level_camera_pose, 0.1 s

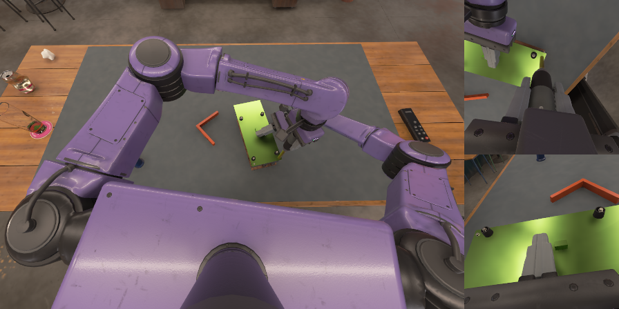R 116 642 345, -85 48 -21, -24 0 97, 0. L 193 495 239, -1 100 1, 38 1 -93, 33. Base. Camera 730, 0 93 36, 100 0 0
R529660336415548479476500597000 L548624310499600501538501407033 B500500500

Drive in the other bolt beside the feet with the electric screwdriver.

R529661336415549479476500597000 L549624310499600499538500407023
